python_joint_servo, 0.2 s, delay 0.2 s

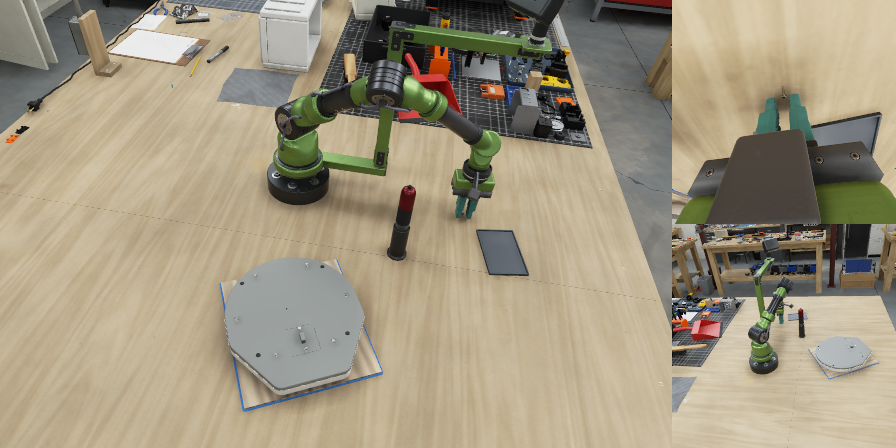R joints -55 49 45 97 -59 63 -86, 28 453 19, 1 0 -100, -10 99 0, 17. Camera 1027 251 896, -70 -10 -70, -18 98 5
arm.servo_j([-0.952, 0.849, 0.792, 1.684, -1.036, 1.093, -1.499])
arm.gripper.move(0.017)

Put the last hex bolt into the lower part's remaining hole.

arm.servo_j([-0.962, 0.863, 0.781, 1.680, -1.039, 1.078, -1.466])
arm.gripper.move(0.024)
